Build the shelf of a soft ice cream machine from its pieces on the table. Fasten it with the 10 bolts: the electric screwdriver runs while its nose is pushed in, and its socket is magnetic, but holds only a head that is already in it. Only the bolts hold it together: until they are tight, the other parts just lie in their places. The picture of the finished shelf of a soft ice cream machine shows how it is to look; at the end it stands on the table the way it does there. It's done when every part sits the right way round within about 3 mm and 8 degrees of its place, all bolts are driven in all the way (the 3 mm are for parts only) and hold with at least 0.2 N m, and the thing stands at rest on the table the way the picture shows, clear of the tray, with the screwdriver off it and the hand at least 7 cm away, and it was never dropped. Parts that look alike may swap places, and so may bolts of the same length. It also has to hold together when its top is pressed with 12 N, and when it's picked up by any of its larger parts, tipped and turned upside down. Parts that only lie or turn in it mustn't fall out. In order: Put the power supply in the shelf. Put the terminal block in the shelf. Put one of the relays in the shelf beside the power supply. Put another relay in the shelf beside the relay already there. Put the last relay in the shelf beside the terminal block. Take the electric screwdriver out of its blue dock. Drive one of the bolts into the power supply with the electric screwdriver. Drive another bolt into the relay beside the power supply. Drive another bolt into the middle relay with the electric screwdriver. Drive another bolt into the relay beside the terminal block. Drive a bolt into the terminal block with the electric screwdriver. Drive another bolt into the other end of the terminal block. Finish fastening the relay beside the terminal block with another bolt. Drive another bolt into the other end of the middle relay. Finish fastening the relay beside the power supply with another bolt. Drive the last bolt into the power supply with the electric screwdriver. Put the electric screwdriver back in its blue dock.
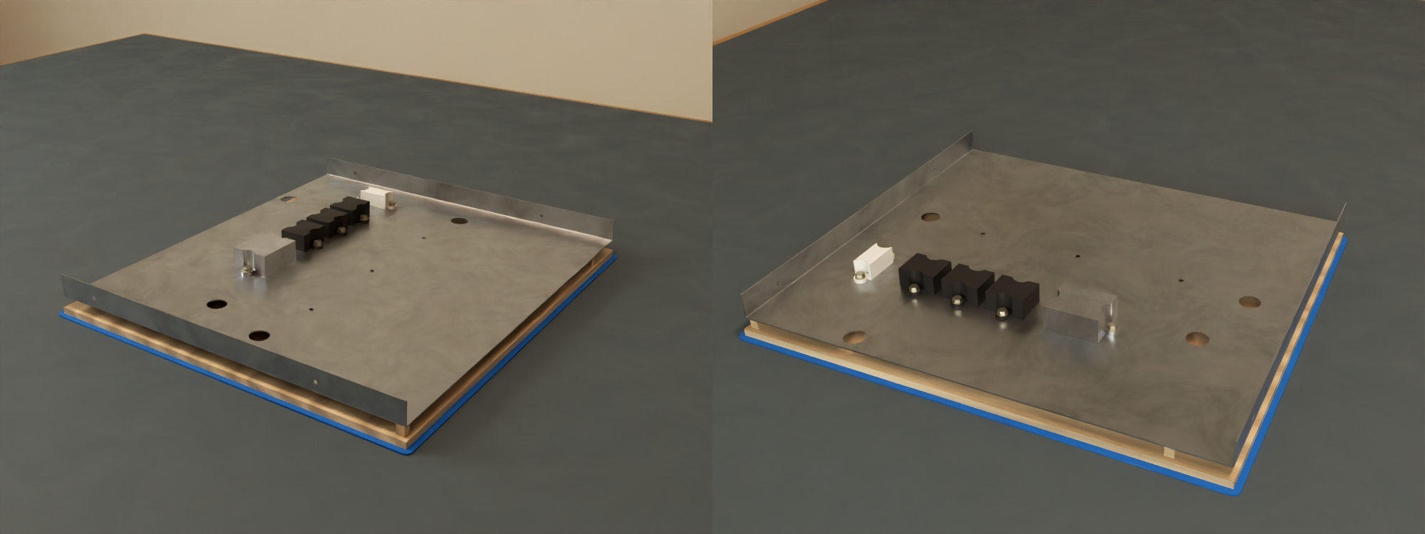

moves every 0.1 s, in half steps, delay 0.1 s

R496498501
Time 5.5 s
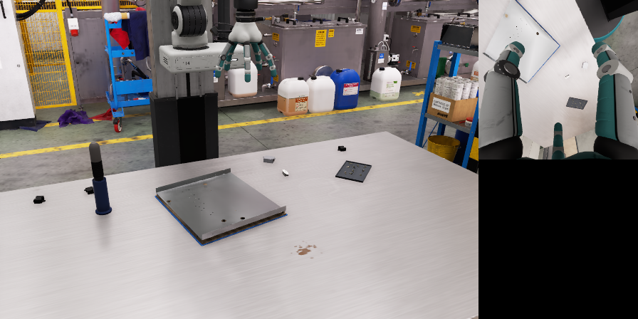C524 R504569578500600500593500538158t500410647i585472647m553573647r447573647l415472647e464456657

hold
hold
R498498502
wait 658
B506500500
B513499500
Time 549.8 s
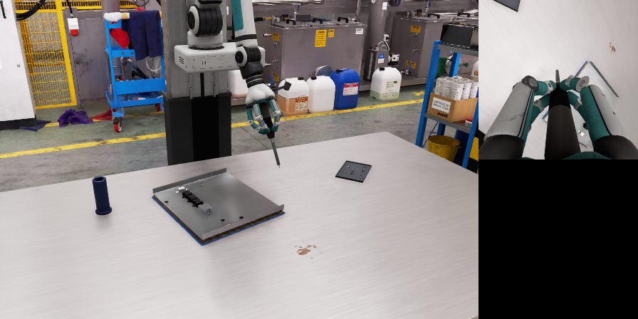C524 R521616574523588459409505458021t500480646i519492646m513514645r492516645l482497645e488467637

R470494479505510505500t499532477
R477494484503506504500t499532477
R475494484503506504500t499532476
R475494484503506506500t499532476
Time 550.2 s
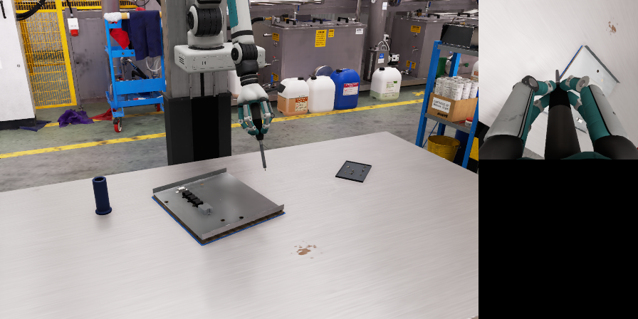C524 R515615570518591462407503464021t500480646i519492646m513514645r492516645l482497645e486467636

R477494484505506503500t499532477
R479494483505506503500t499532477
R458496471507512507500t499532477
R432496451512518510500t499532477
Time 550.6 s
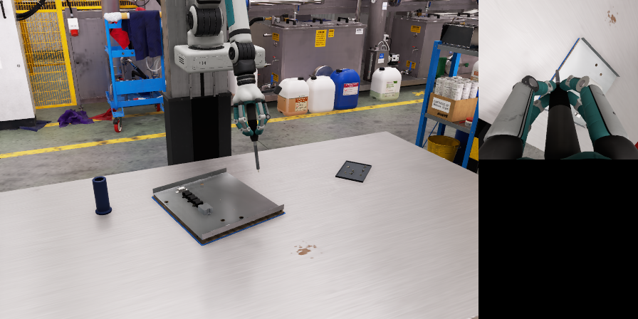C524 R510615567513593465405501469021t500480646i519492646m513514645r492516645l482497645e484468634

R416496438514524512500t499532477
R413496432516528509500t499532477
R413498430517532505500t499532477
R413498430516534501500t499532477
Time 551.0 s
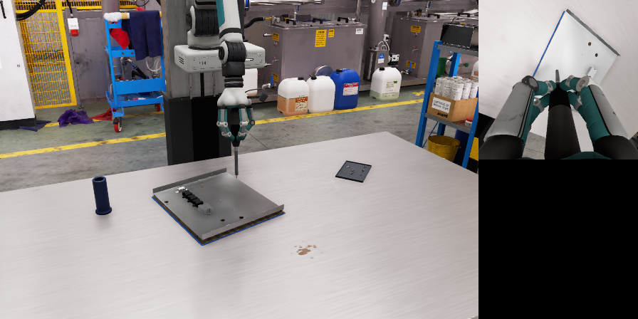C524 R495615555502596473401498484021t500480646i519492646m513514645r492516645l482497645e480471628

R413500432516536499500t499532477
R410504437516536497500t499532477
R411512443516534497500t499532477
R418520450513532496500t499532477
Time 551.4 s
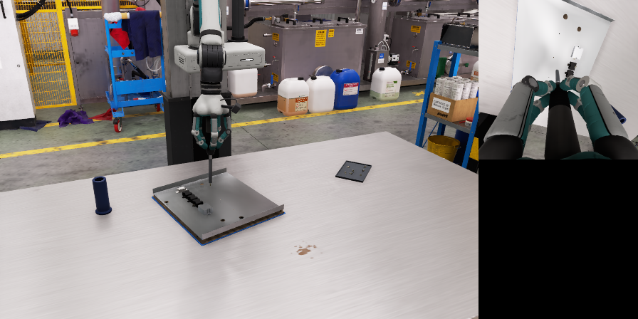C524 R476616541498599486400499510021t500480646i519492646m513514645r492516645l482497645e472479618

R436522462509526496500t499532477
R457518477506516497500t499532477
R480510489504508499500t499532477
R493502497t499532477
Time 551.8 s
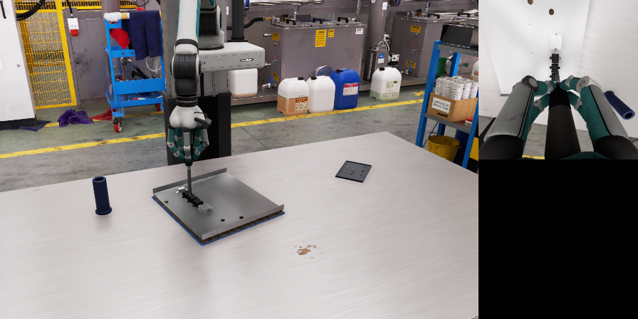C524 R462621532499600495404500528021t500480646i519492646m513514645r492516645l482497645e465488610

Rt499532477
R500496502498500500500t499532477
Rt499532477
Rt499532477
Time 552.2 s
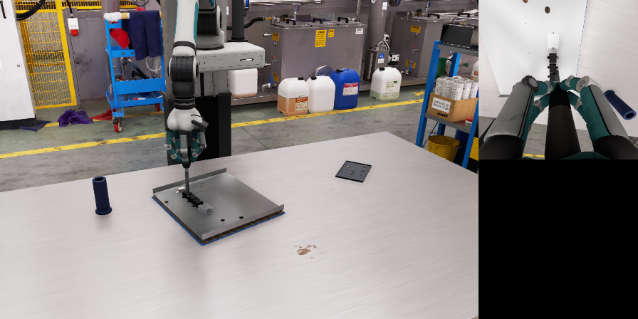C524 R461622532499600495404500529021t500480646i519492646m513514645r492516645l482497645e464490609

Rt499532476
Rt499532476
Rt499532477
Rt499532477
Rt499532477
Rt499532476
Rt499532476
Rt499532476
Rt499532477
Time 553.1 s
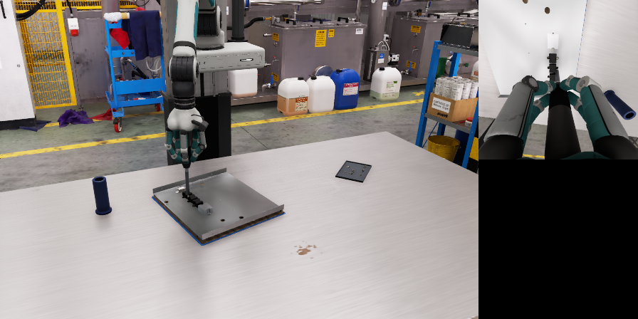C524 R461622532499600495404500529021t500480646i519492646m513514645r492516645l482497645e465490609

Rt499532477
Rt499532476
Rt499532476
Rt499532476
Rt499532476
Rt499532476
Rt499532476
R500498502t499532476
R500502502t499532476
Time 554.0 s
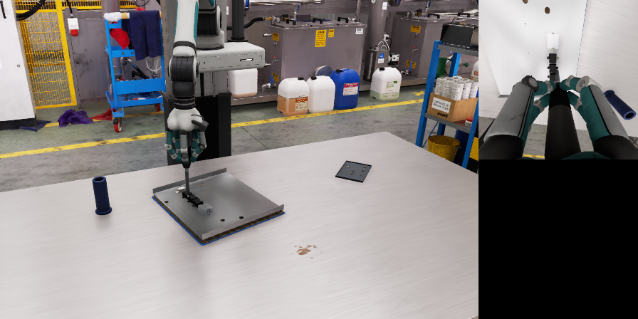C524 R461622532499600495404500529021t500480646i519492646m513514645r492516645l482497645e465490609

R500506500t499532476
R500508498500500498500t499532476
R502508498t499532476
R500506498t499532476
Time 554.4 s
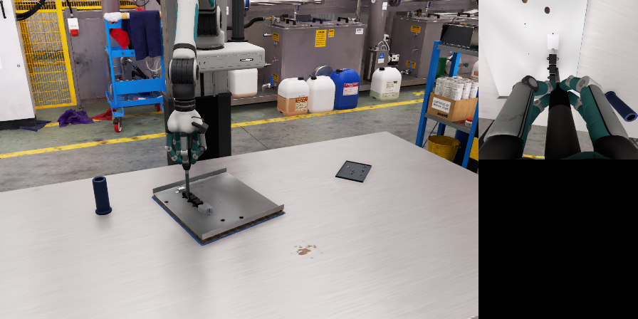C524 R462624531499600495404501529021t500480646i519492646m513514645r492516645l482497645e464491608

R500504500t499532476
Rt499532476
R500500502t499532476
Rt499532476
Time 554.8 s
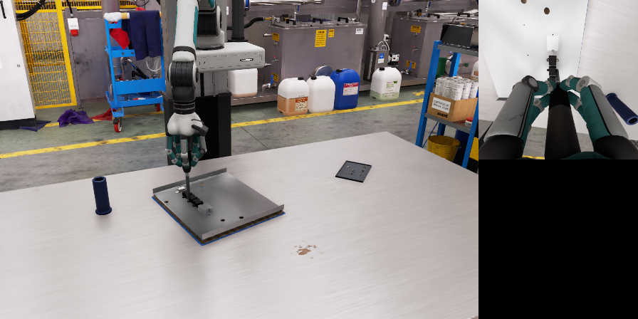C524 R462625531499600495404501529021t500480646i519492646m513514645r492516645l482497645e464492608

Rt499532476
Rt499532476
Rt499532476
Rt499532476
Rt499532476
R499502504t499532476
R499506506t499532476
Rt499532476
R501506504t499532476
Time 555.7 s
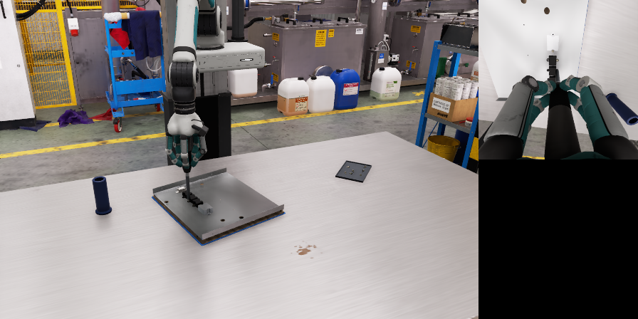C524 R462625531499600495404501529021t500480646i519492646m513514645r492516645l483497645e464492608

R501508504t499532476
Rt499532476
R499506506t499532476
R499504504t499532476
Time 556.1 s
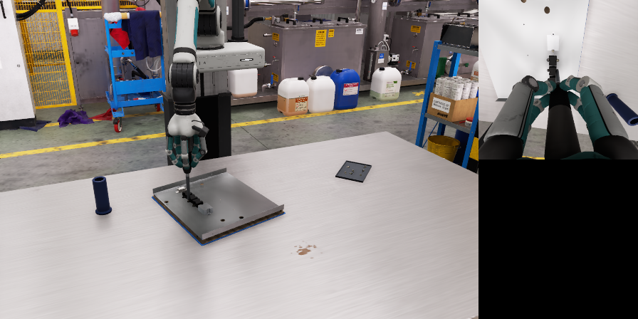C524 R462627531499600495404501529021t500481646i519492646m513514645r492516645l483498645e464492607

R498504502t499532476
R498506500t499532476
R498508502t499532476
Rt499532476m474468465
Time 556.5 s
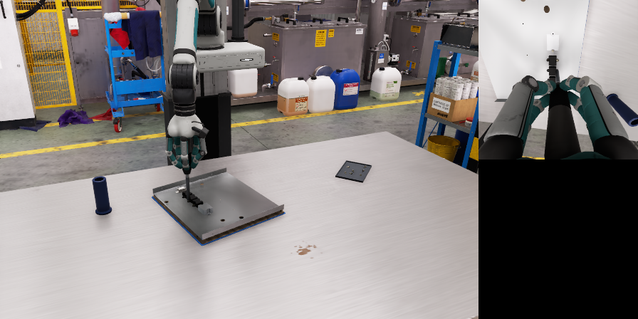C524 R462627531499600495404501529021t500481646i518492646m513514645r492516645l482497645e464493607

R501506504t499532476
Rt499532476
Rt499532476
Rt499532476
